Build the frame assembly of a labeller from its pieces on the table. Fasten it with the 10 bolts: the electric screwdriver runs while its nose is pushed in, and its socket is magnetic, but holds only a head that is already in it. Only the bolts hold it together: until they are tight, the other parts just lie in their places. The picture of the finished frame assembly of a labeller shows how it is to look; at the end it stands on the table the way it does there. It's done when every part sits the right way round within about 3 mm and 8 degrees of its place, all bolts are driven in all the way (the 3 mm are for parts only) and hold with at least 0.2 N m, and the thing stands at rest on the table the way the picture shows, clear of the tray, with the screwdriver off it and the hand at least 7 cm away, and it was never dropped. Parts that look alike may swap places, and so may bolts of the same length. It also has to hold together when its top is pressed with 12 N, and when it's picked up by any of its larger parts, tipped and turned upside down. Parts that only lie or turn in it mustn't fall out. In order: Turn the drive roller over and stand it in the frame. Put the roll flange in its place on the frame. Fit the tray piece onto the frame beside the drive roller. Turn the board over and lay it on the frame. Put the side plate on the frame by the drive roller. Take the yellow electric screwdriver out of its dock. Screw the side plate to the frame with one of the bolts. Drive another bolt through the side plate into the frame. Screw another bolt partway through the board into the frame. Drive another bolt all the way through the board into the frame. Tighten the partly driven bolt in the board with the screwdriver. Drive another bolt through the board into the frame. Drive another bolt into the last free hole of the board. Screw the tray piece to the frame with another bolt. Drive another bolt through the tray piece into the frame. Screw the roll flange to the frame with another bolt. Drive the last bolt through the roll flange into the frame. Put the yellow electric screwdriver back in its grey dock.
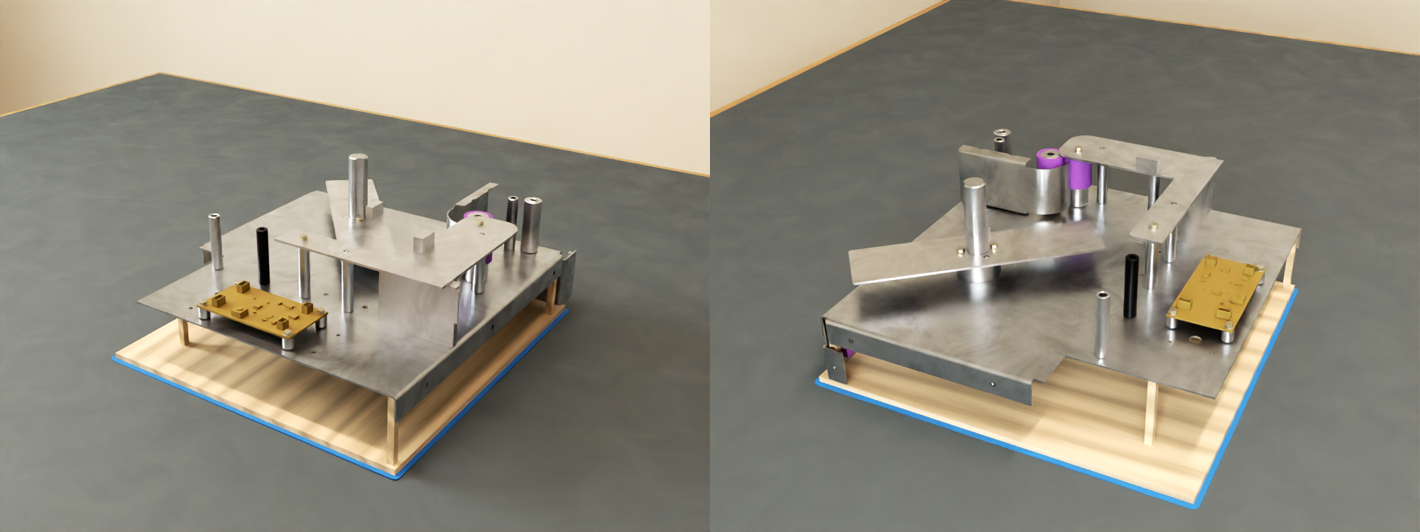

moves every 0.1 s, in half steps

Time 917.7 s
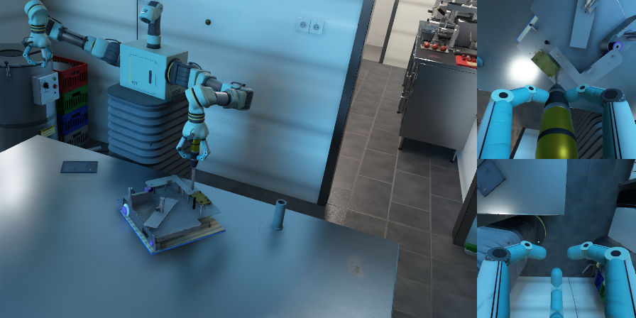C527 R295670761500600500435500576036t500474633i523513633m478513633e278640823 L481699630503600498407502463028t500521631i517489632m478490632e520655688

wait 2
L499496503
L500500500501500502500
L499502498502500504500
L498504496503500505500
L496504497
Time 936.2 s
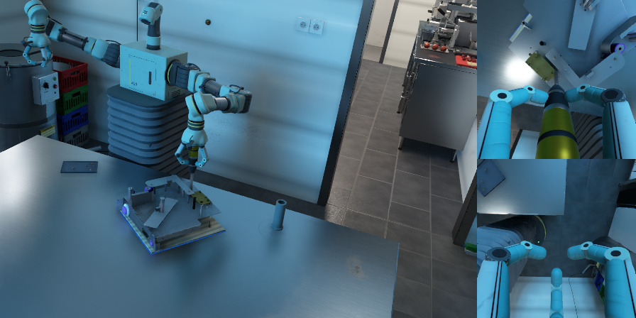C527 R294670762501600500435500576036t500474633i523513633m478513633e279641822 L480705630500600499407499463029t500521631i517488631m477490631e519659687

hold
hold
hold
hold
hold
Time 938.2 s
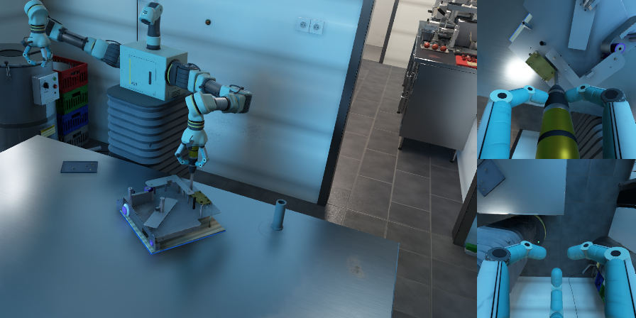C527 R294670762501600500435500576036t500474633i523513633m478513633e279641822 L480705630500600499407499463029t500521631i517488631m477490631e519659687

hold
hold
hold
hold
hold
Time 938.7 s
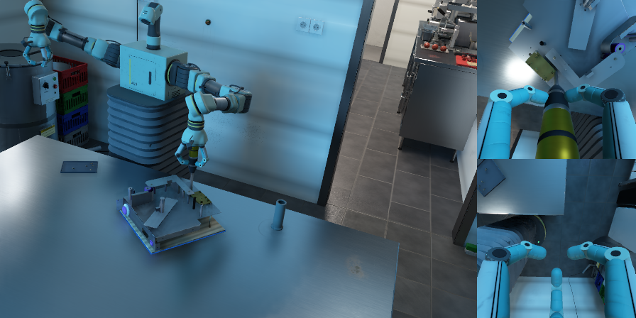C527 R294670762501600500435500576036t500474633i523513633m478513633e279641822 L480705630500600499407499463029t500521631i517488631m477490631e519659687

L505528502
L505526502
L505518502
L505508502
L505496502
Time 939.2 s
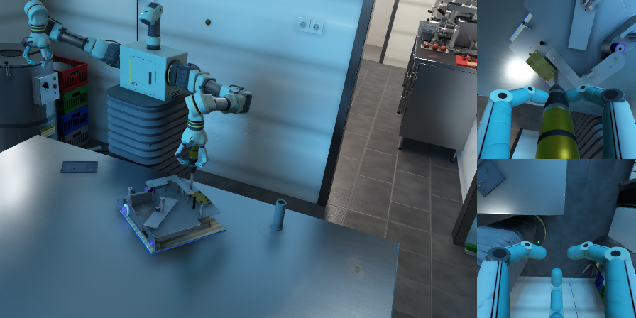C527 R294670761501600500435500576036t500474633i523513633m478513633e279641823 L480705630500600500407500463028t500522631i517488631m478490631e519659687

L505484502
L504464503
L504446503
L495422507t500485490i479513482
L483412516500498500500
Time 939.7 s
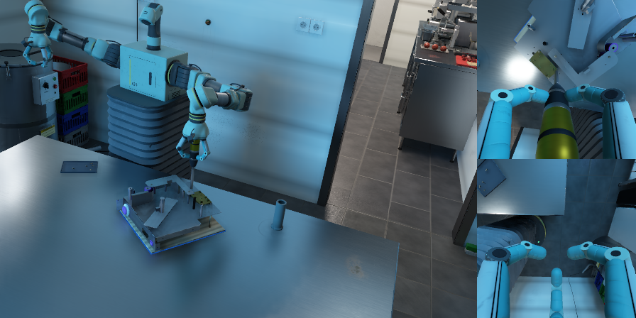C527 R295669761500600500435500576036t500474633i523513633m478513633e279641823 L480696630500600500407500463028t500522632i517489632m478490632e518656687

L459422530500496500500
L433444544500494500500
L412468560500492500500
L398484569500492500500
L393494572500492500500
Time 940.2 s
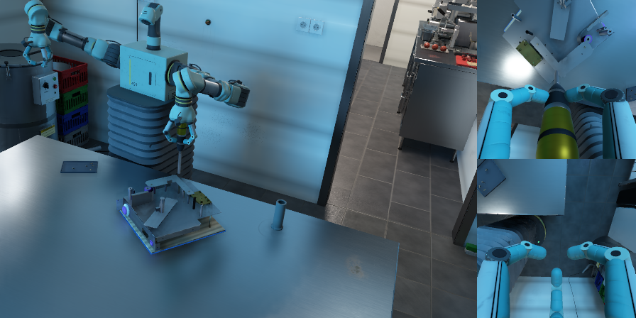C527 R295669761500600500435500576036t500474633i523513633m478513633e279641823 L464688640500600500409500459028t500522632i517489632m478490632e515652685

L391502575500492500500
L392510575500490500500
L390518574501490502500
L391524573501490502500
L390528574501490502500
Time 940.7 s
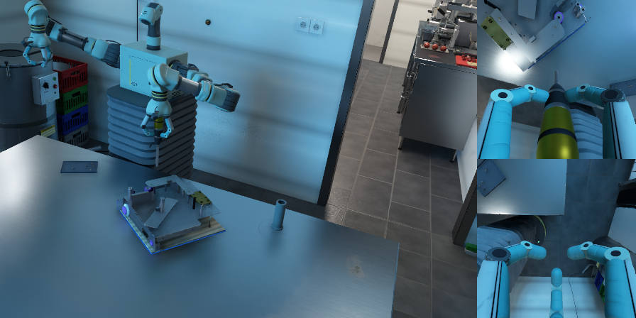C527 R295670761500600500435500576036t500474633i523513633m478513633e279641823 L441692655500600500412500452028t500522632i517489632m478490632e505655678

L391530573501490502500
L391530573501490502500m522511483e409538460
L393530572501492502500
L394530574499492503500e399530467
Re498492496 L394528574498492501500
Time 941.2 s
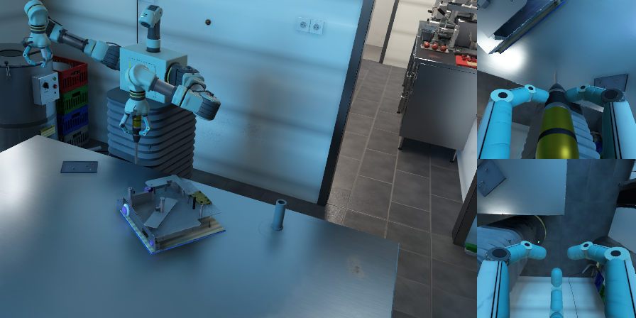C527 R295670761501600500435500576036t500474633i523513633m478513633e279642823 L420698668499600500415499447028t500522632i517489632m478490632e487662670

L394528574500490500500i478512482
L395530571501490502500
L394534569501490502500
L394532569501492502500i479512482
L394530569499492503500
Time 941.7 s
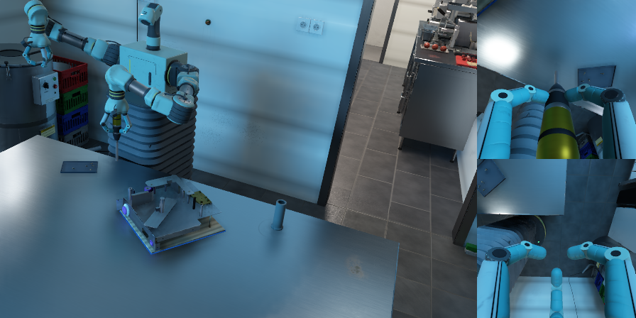C527 R294670761501600500435500576036t500474633i523513633m478513633e279641823 L395706684499600499419499441028t500522632i517489632m478491632e463667666

L395528571499490503500
L395530571499490503500e378522517
L397528570501490502500e382510521
L400528568500492500500
L417522557500494500500
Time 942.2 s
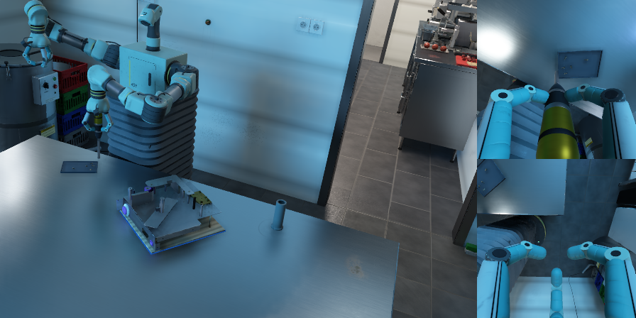C527 R294670762501600500435500576036t500474633i523513633m478513633e279641823 L373713699499600499423499436028t500522632i517489632m478491632e437670669

L439514543501494502500
L464506526499496503500
hold
hold
L501496502
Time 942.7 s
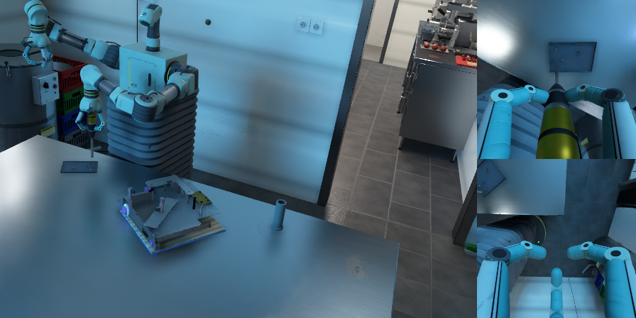C527 R294670761501600500435500576036t500474633i523513633m478513633e279641823 L366715703498600499425498434028t500522632i517489632m478491632e428672673

hold
Lm522511483
hold
hold
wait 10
Li478512482
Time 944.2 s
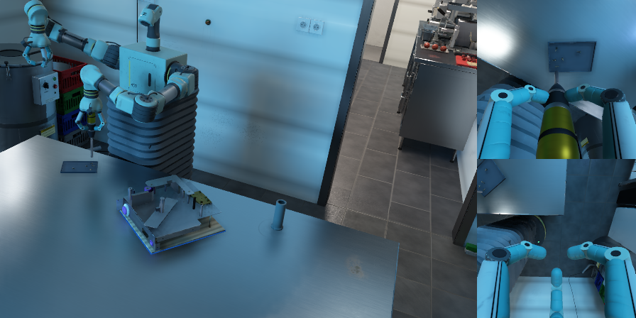C527 R294670762501600500435500576036t500474633i523513633m478513633e279641823 L366715703498600499425498434028t500522632i517489632m478491632e428672673

hold
hold
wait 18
Lm522512483
hold
hold
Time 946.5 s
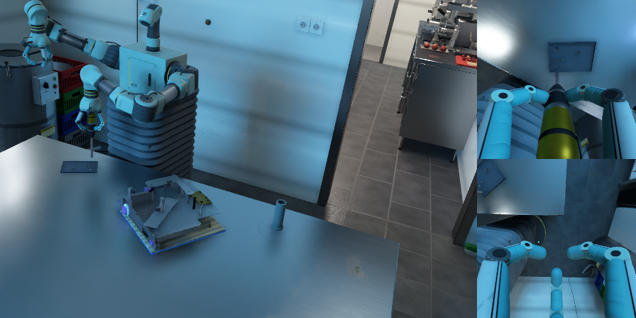C527 R294670762501600500435500576036t500474633i523513633m478513633e279641823 L366715703498600499425498434028t500522632i516488632m478491632e428672673

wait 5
Li479512482
hold
L504500498
L504504495
L504508495502500499500
L504506495m523511483
L504506495
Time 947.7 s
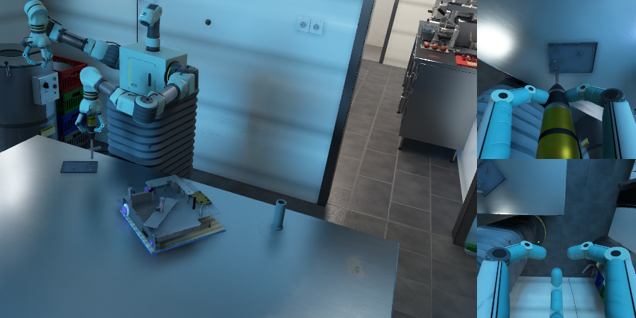C527 R294670761501600500435500576036t500474633i523513633m478513633e279641823 L366717702499600499425499434028t500522632i516488632m478491632e428673673

L505506493
L505508493
L505506493
L503506494501500502500
L503506494
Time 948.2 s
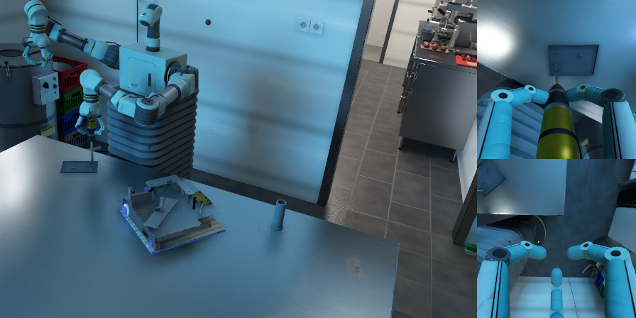C527 R294670761501600500435500576036t500474633i523513633m478513633e279641823 L366719701499600500425499434028t500522632i516488632m478491632e429674672

L503504496
L504502498
L503502501
L503502501
L503502501
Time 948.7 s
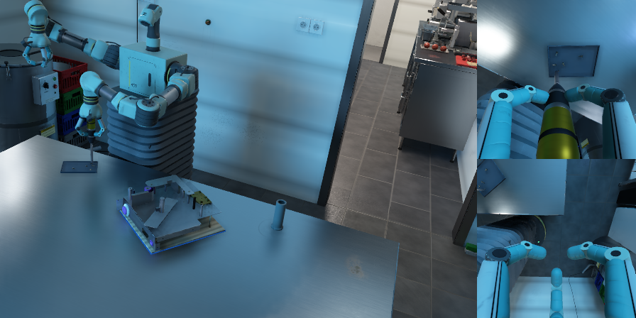C527 R294670762501600500435500576036t500474633i523513633m478513633e279641823 L366720700498600500425499434028t500522632i516488632m478491632e430676672

L503502501
L503502501
L503504501
L503496501
hold
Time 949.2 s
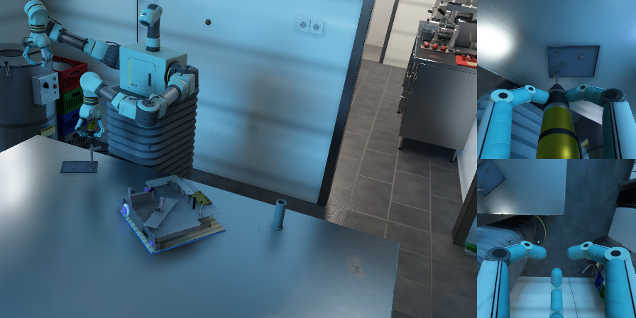C527 R294670762501600500435500576036t500474633i523513633m478513633e279641823 L366721700498600500425499434028t500522632i516488632m478491632e430676672

hold
hold
hold
hold
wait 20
L504498503
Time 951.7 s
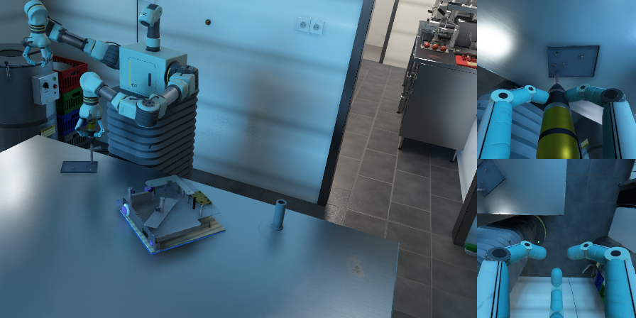C527 R294670762501600500435500576036t500474633i523513633m478513633e279641823 L366721700498600500425499434028t500522632i516488632m478491632e430676672

L503498501500518500500
L504498498500544500500
L498498496500552500500
L491498496500538500500
L478498498
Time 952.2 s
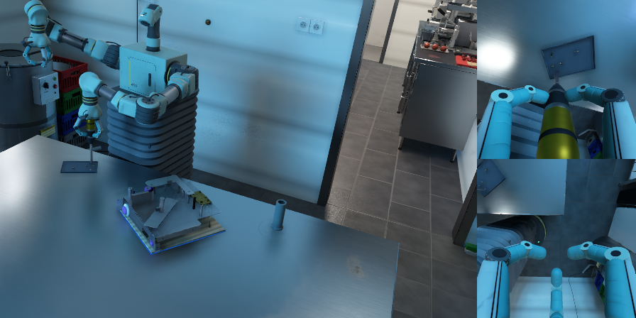C527 R294670762501600500435500576036t500474633i523513633m478513633e279641823 L366721699499600500411499454028t500522632i516488632m478491632e430673672

L465496498
L456496498
L451496496
L451498496
L451498496
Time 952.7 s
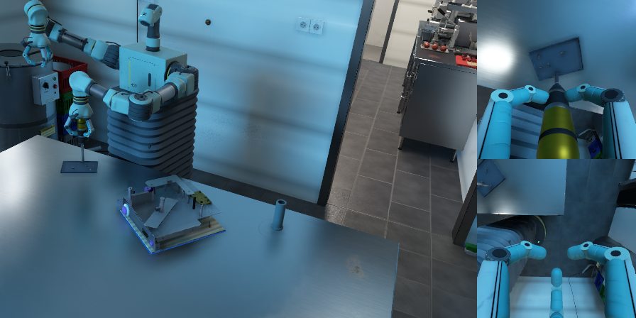C527 R294670762501600500435500576036t500474633i523513633m478513633e279641823 L357721699499600501410499456028t500522632i516488632m478491632e423672675

L453498497
L453498497
L453498497
L453498496
L455498496
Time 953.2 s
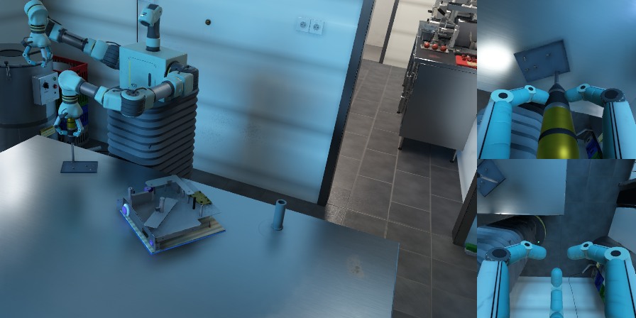C527 R294670762501600500435500576036t500474633i523513633m478513633e279641823 L346721698499600501410500455028t500522632i516488632m478491632e414670679

L465496498
L478496500500514500500
L489498501501538502500e487498509
L496498502501560502500
L501498502499570503500
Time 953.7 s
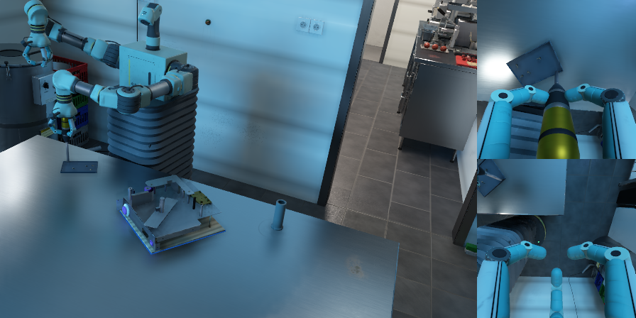C527 R294669761501600500435500576036t500474633i523513633m478513633e279641823 L340721698499600501403499476028t500522632i516488632m478491632e410669682

L501498502498574501500
L501498502500574500500
L499498503500568500500
L496498505500558500500
L492498506501548502500
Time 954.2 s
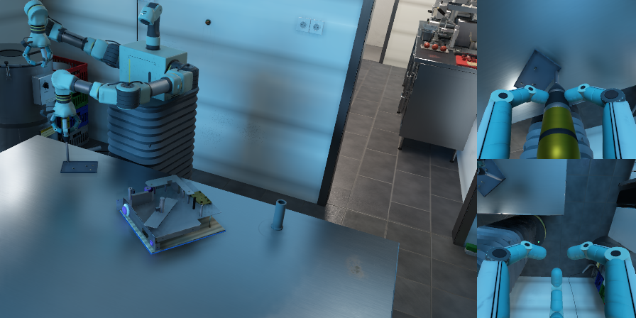C527 R294670762501600500435500576036t500474633i523513633m478513633e279641823 L340721698500600501403500525028t500522632i516488631m477491632e409665682

L489498506501538502500e485500510
L489498506501528502500
L490498507
hold
hold
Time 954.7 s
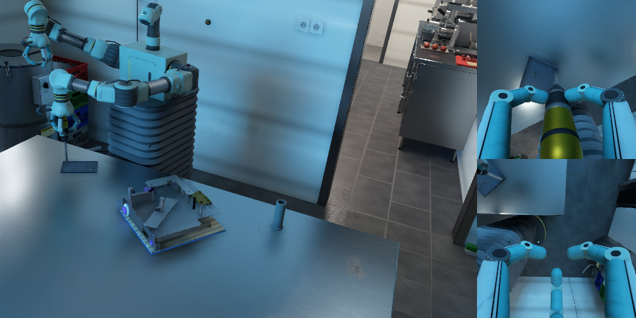C527 R294670761501600500435500576036t500474633i523513633m478513633e279641823 L338721699500600500408500540028t500522632i516488631m477491632e407664684

L500496504
L502494504
L507488501
L512480498
L532476492504498512500
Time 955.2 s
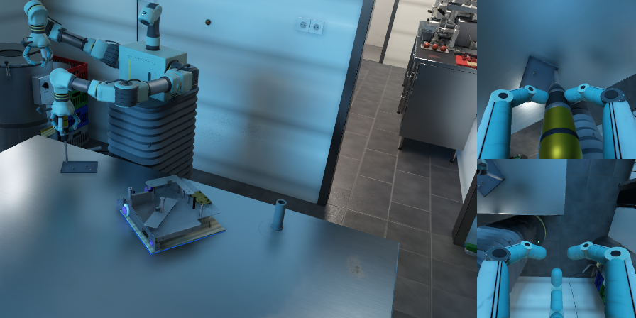C527 R294670762501600500435500576036t500474633i523513633m478513633e279641823 L338720699500600501408500540028t500522632i516488631m477491632e407663684

L556476486506498524500
L580488481509500543500
L596504481510500558500
L602522483511500569500e701632444
L602534487512500575500m523510483
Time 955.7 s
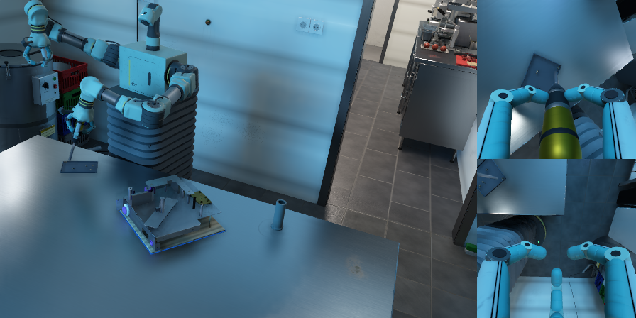C527 R295670761501600500435500576036t500474633i523513633m478513633e279641823 L354720695464593507415465539028t500522632i516488631m477491632e436676670

L596544490512500575500
L590550491510500576500t500485489
L583558490509500574500
L575566492510500571500
L562560493507498562500
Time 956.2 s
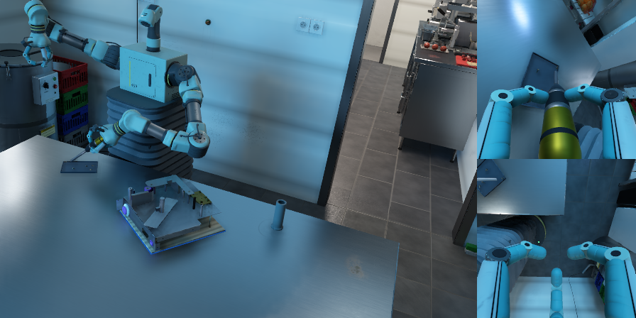C527 R294670762501600500435500576036t500474633i523513633m478513633e279642823 L370732693422561513446423534028t500522632i516488631m477491632e481708679

L543548496506498546500
L523528497502498530500
L511512499i480513483
L503502501501500506500
hold
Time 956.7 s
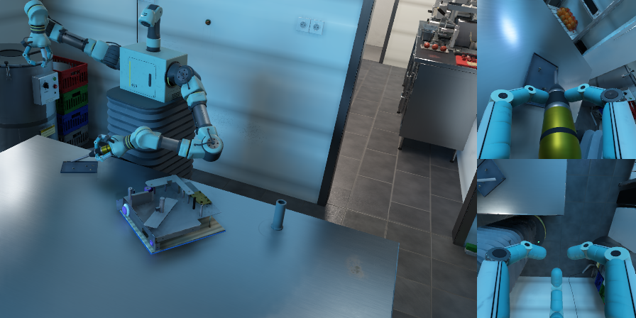C527 R294670761501600500435500576036t500474633i523513633m478513633e279642823 L374737692412546514460414532028t500522632i516488631m477491632e495716690

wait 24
Lm524510483
hold
hold
hold
hold
hold
hold
hold
hold
hold
hold
hold
hold
hold
Lt500484489
hold
L501498502
L498500501
L496504502501502502500
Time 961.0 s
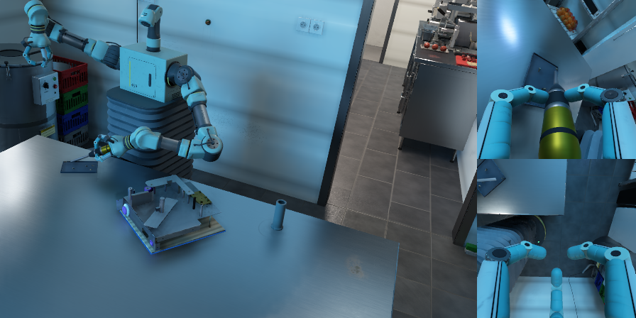C527 R294670761501600500435500576036t500474633i523513633m478513633e279642823 L373737692412546514460414532028t500522632i516488631m478491632e495716690

L494508501
L495508503500502504500
L493506504
L494504505
L494502505500500500500
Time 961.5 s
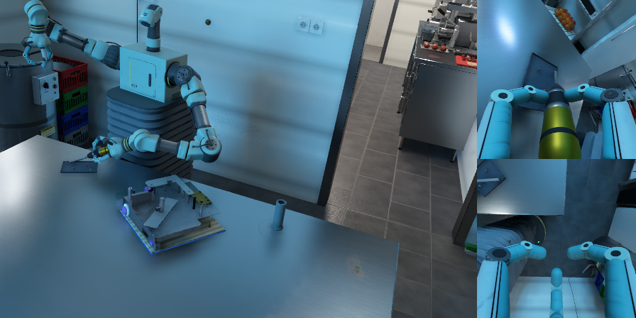C527 R294670761501600500435500576036t500474633i523513633m478513633e279642823 L372739693412544515462413532028t500522632i516488631m478491632e494718691

L495500507i480513484
L495498507
L495498507
hold
hold
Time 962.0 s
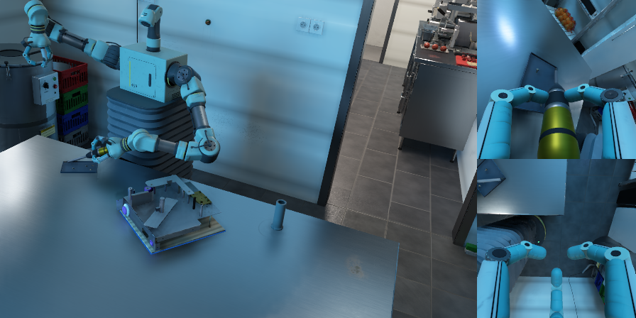C527 R294670761501600500435500576036t500474633i523513633m478513633e279642823 L370740694412544515462413532028t500522632i517488632m478491632e492719691

L500496504i480513483
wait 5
Lt500485489
hold
L498496501
hold
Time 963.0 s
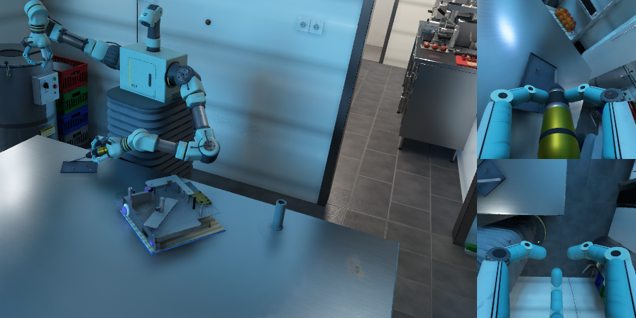C527 R294670761501600500435500576036t500474633i523513633m478513633e279642823 L370739694412544514462413532028t500522632i517488632m478490632e492719691

L496496502
L496496502
L496496502
L496496502
L496496502
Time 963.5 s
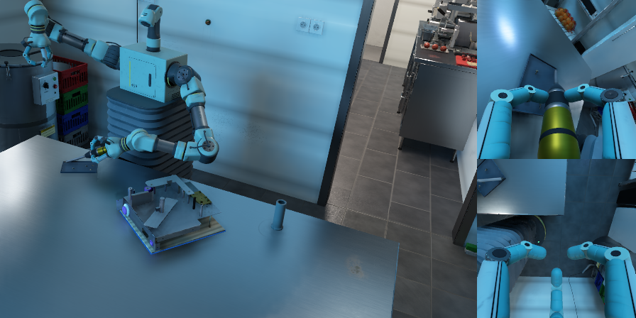C527 R294670761501600500435500576036t500474633i523513633m478513633e279642823 L369739694412544514462413532028t500521632i517488632m478490632e491720691

L496496500m523510482
hold
L496498500
hold
L496496502
L502496504
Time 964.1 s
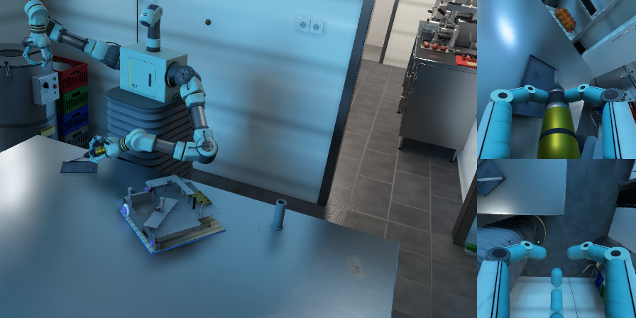C527 R295670761500600500435500576036t500474633i523513633m478513633e279642823 L368739693412544515462413532028t500521632i517488631m478490632e490720690

hold
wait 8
L499498503m523511482
L499498503491506500500
L499496503479514502500
L499496503466520504500
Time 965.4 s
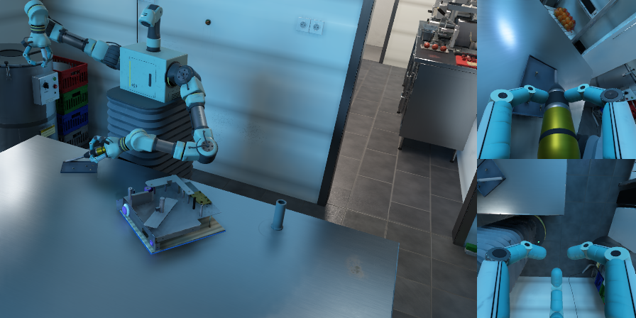C527 R295670761500600500435500576036t500474633i523513633m478513633e279642823 L368739693412545515463415537028t500521632i517488631m478490632e490719690

L499496503460522505500
L499498503458524506500
L499498503458524506500i479513484
L500498504458524506500
L500498504457524504500
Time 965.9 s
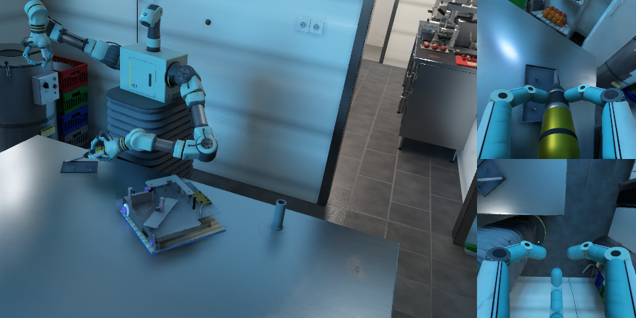C527 R295670761501600500435500576036t500474633i523513633m478513633e279642823 L368739693412545515473427563028t500521632i517488631m478490632e490715687

L500498504457524504500
L498496505457524504500
L498498505457526504500
L500498504457526504500
L500498504457526504500
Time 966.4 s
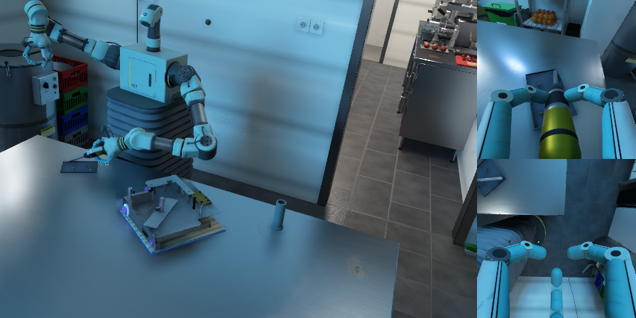C527 R295670761501600500435500576036t500474633i523513633m478513633e279642823 L368739694413547515488450586028t500521632i517488631m478490632e489712684

L502498504458524506500
L503498505458524506500i480513484
L501496506457524504500
L501496506457524504500
L500496504457524504500
